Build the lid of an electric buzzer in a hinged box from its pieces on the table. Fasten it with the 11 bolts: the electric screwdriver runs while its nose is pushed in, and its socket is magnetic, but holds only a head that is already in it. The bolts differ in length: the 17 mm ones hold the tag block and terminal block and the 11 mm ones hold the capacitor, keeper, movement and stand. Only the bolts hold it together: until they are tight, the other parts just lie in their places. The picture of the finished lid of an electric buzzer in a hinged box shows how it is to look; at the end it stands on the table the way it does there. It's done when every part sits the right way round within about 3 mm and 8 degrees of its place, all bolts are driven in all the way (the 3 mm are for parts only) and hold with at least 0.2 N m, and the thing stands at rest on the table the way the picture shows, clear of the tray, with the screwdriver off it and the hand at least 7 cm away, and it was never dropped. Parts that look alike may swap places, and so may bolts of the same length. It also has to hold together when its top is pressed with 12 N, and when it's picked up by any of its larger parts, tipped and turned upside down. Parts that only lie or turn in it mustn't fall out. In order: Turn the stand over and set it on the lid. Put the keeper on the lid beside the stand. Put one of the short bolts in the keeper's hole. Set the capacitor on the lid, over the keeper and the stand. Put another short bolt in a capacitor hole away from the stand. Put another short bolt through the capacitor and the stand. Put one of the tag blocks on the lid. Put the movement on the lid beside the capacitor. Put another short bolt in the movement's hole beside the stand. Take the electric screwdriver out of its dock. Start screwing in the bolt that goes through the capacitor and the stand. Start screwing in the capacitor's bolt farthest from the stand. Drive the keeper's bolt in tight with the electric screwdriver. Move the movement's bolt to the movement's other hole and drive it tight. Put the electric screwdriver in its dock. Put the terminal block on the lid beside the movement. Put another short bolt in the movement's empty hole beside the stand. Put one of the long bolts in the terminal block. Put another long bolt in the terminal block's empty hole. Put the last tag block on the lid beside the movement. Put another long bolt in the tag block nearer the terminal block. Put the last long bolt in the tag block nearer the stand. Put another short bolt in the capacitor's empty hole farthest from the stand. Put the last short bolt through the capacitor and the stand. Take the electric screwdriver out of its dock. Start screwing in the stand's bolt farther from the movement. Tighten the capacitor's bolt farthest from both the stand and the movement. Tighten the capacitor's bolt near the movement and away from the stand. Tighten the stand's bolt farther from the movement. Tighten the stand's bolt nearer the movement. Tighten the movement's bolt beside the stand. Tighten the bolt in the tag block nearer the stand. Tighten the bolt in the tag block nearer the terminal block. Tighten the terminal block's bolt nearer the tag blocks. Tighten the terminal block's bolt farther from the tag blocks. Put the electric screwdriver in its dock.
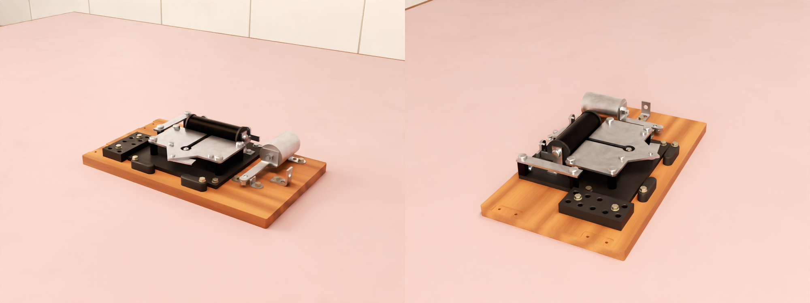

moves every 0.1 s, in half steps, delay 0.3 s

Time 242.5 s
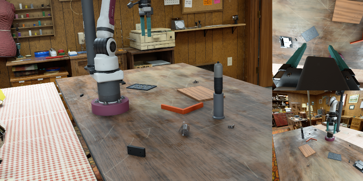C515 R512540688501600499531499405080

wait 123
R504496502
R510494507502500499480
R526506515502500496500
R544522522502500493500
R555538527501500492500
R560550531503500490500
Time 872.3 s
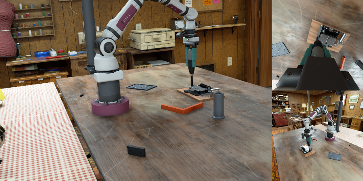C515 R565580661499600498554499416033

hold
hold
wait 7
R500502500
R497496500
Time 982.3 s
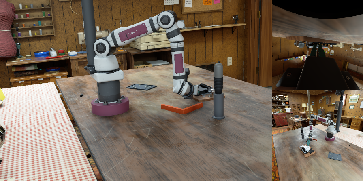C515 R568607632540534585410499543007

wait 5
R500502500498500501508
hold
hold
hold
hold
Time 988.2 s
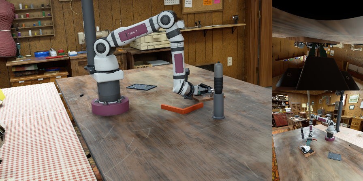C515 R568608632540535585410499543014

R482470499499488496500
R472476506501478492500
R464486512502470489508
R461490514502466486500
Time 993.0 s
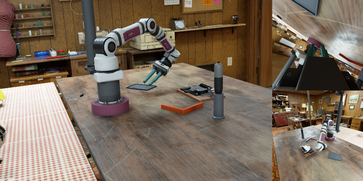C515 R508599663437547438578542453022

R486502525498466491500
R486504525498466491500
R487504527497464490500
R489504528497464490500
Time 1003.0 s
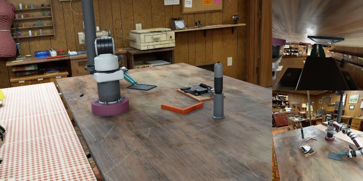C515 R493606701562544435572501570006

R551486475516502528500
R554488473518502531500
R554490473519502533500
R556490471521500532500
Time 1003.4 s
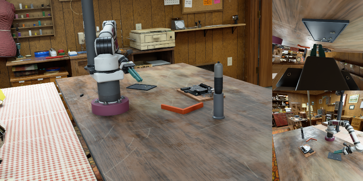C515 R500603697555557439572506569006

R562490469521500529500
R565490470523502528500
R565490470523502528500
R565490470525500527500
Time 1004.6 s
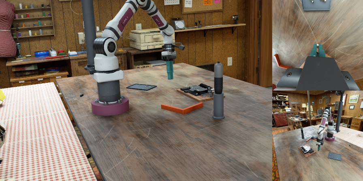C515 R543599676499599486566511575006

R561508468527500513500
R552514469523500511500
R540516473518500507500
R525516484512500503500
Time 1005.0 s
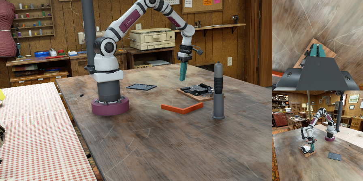C515 R557600668485599508566504575006

R512514493506500501500
hold
hold
R500500500
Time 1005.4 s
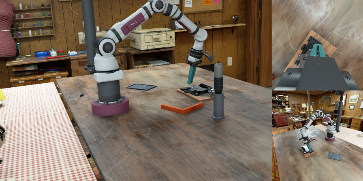C515 R564603664480596519566498575006

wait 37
R500502500
R500504500
R503504500
R504506502
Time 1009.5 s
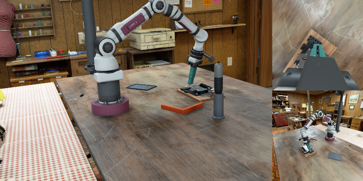C515 R565603663480596520566498575006

R502506503
hold
R501500502
hold
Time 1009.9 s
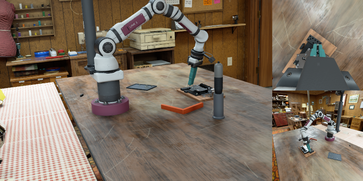C515 R565605664480596520566498575006

hold
hold
hold
hold
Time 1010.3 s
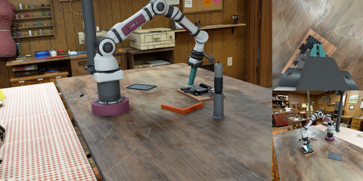C515 R565605664480596520566498575006

hold
hold
R500502500
R500506500
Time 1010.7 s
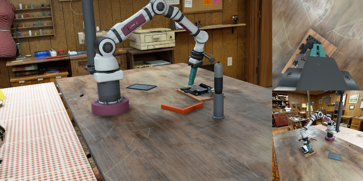C515 R565605664480596520566498575006

R500508500
R500508500
R500508500
R500506500
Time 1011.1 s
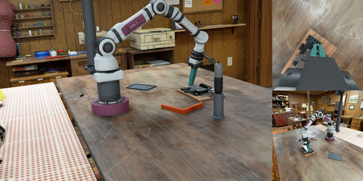C515 R565606664480596520566498575006

hold
hold
hold
hold
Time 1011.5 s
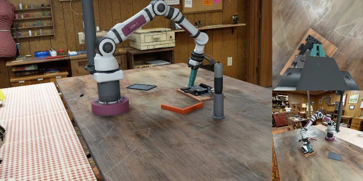C515 R565607664480596520566498575006

hold
hold
hold
R500500500500500500508
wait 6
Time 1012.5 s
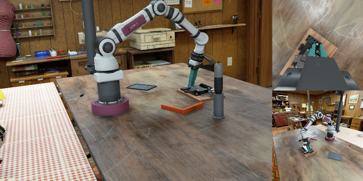C515 R565607664480596520566498575014

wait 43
R498498501
R498492501
R495482504500498500500
R487472509500494500500
R471470521499484496500
R453478530500474493500
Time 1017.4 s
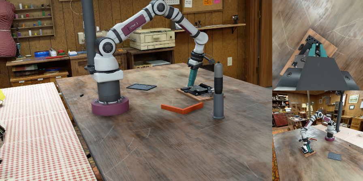C515 R565607664480596520566498575014

R440486534500470493508
R435490533497468492500
R435494530497466492500
R439498528498466494500
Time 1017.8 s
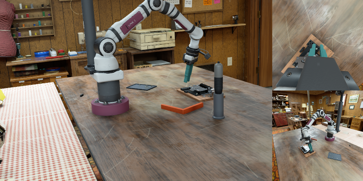C515 R559601668482597518557496582014

R440502529498466494500
R441502531500468493500
R441502528500468493500
R443502527500466493500
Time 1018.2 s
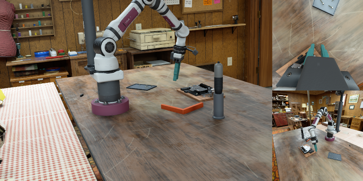C515 R546599675484598511534495594022

R445504526498466494500
R443508524497468492500
R442514523498468491500
R443516520500466493500
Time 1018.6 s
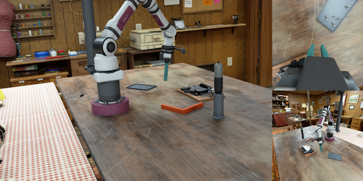C515 R535600681488599507513494599022

R445516520500468493500
R448516521500470493500
R454518519499472496500
R463518514499478496500
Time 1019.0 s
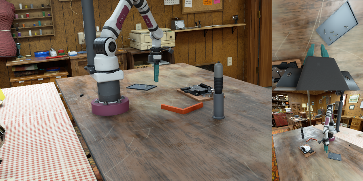C515 R523602686494600503488496599022

R474516509500484497500
R485514506500492500500
R494510505500496500500
hold
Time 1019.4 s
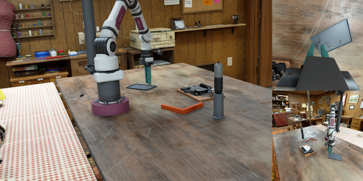C515 R511606691499600501464499593022

hold
hold
hold
hold
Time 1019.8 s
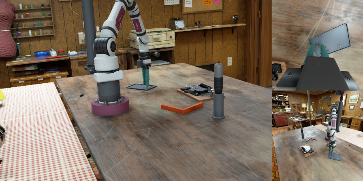C515 R509609692500600501460499592022

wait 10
R500500500500500500488
R500502500
R500506500
R502510499
R503514500
R503516500
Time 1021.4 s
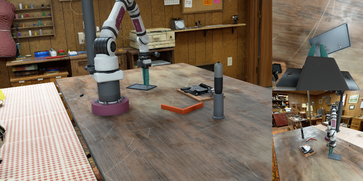C515 R509609692500600501460499592011

R503514500
R503508500
R500504500
hold
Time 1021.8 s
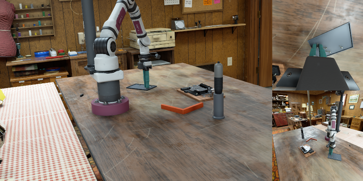C515 R510611692499600501460499592010

hold
R500500500500500500496
hold
hold
hold
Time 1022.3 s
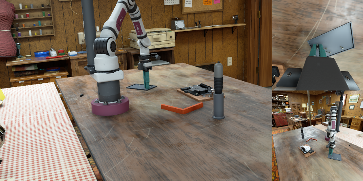C515 R510613692499600501460499592010

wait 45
R500498500
R500494500
R491486504500502500500
R478480514500504500500
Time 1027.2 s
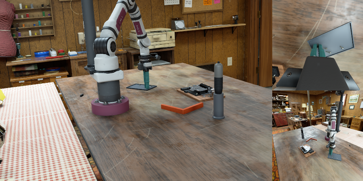C515 R510613692499600501460499592006

R461484524500508500500
R444496531500514500500
R452510526500512500500
R477518512501506502500
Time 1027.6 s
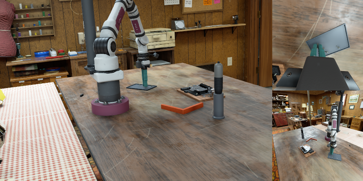C515 R506610694500600501462499593006

R492516503
R498510501
R498506501
hold
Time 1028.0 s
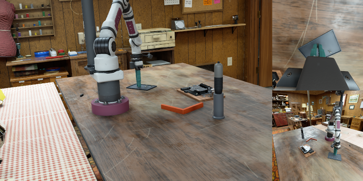C515 R499612698500600501469499595006

R500500500500500500504
hold
hold
hold
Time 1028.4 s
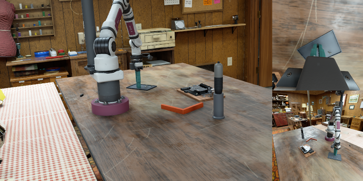C515 R498613698500600501469499595006

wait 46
R500496500
R500490500498500501500
R501484502498500504500
R504482502496502508500
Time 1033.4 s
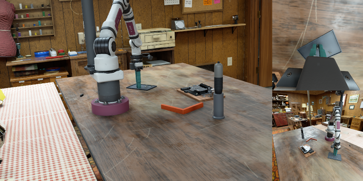C515 R498613698500600501469499595010

R507484502491500514500
R510488503490500520512
R507492502494500519500
R504496502497500517500
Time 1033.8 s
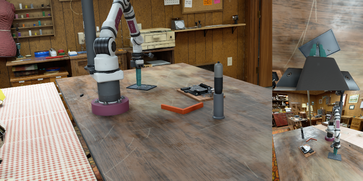C515 R499610698497600500469499595010

R504498502499500513500
R501498502500500507500
hold
hold
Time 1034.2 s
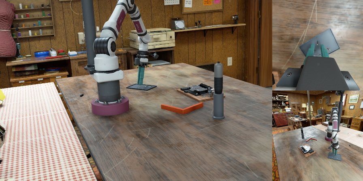C515 R500608699482598494469500595022

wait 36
R500502500500500500488
R500504500
R503506500
R502512499
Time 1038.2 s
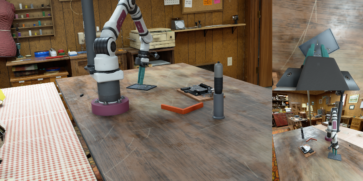C515 R500608699480598495469499595022

R500518500
R500518500500498500500
R502514499
R502510499500500500500
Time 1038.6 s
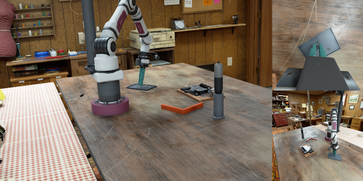C515 R501610699480598495469499595010

R500506500
R500504500
R500504500500500500496
hold
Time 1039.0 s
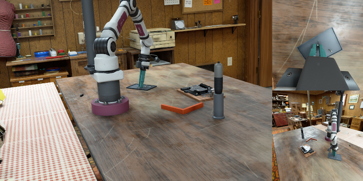C515 R501612699480598494468499595010

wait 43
R500502500
R499498498
R499492498
R506478495499502496500
R516466491499506488500
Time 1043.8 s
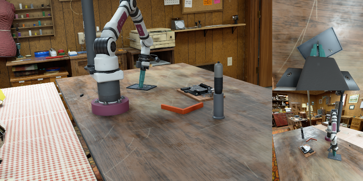C515 R501612699480598494469499595006

R526468481496512478500
R537472473494514472500
R541476472495516469500
R543480474495518466500
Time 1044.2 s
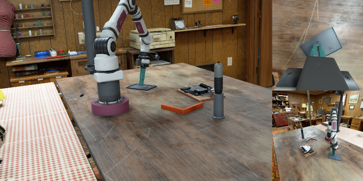C515 R503608698484598495471500596006

R541486475492518466500
R541488475492516466500
R541490475494516468500
R540490473495518466500
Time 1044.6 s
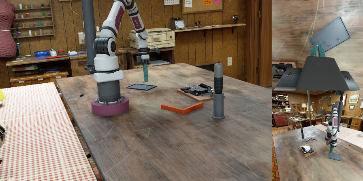C515 R511603692505600492483508598006

R541492472494518465500
R541492472494516465500
R541492472495516466500
R541494472494518465500
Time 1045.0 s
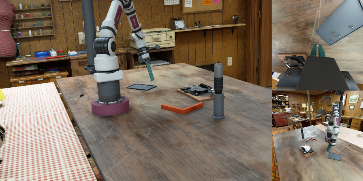C515 R519600686527595486499514599006

R543496474494518465500
R543498474494518465500
R541500472492518466500
R543500474494516468500
